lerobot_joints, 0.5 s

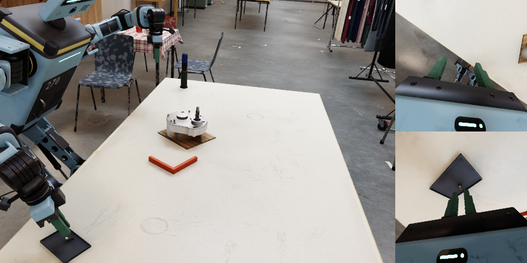R joints 108 78 -90 56 -66 66 120, 502 -673 807, 31 20 -93, -53 85 0, 15. L joints 151 73 -102 115 -75 101 67, 429 380 999, 0 0 -100, 42 -91 0, 64. Torso joints 352. Base. Camera 945 -1301 1446, -15 89 -44, 98 19 5
{"right_j1.pos": 108.1, "right_j2.pos": 77.9, "right_j3.pos": -89.9, "right_j4.pos": 55.8, "right_j5.pos": -65.7, "right_j6.pos": 66.4, "right_j7.pos": 119.7, "right_grip.pos": 13, "left_j1.pos": 150.7, "left_j2.pos": 72.6, "left_j3.pos": -102.3, "left_j4.pos": 114.6, "left_j5.pos": -75.3, "left_j6.pos": 101.0, "left_j7.pos": 67.0, "left_grip.pos": 59, "t1.pos": 351.8, "forward.pos": 0.0, "left.pos": 0.0, "turn_left.pos": 0.0}

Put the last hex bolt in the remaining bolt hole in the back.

{"right_j1.pos": 106.5, "right_j2.pos": 78.5, "right_j3.pos": -90.3, "right_j4.pos": 56.4, "right_j5.pos": -64.9, "right_j6.pos": 64.2, "right_j7.pos": 120.7, "right_grip.pos": 13, "left_j1.pos": 150.7, "left_j2.pos": 72.6, "left_j3.pos": -102.3, "left_j4.pos": 114.6, "left_j5.pos": -75.3, "left_j6.pos": 101.0, "left_j7.pos": 67.0, "left_grip.pos": 59, "t1.pos": 351.7, "forward.pos": 0.0, "left.pos": 0.1, "turn_left.pos": 0.0}
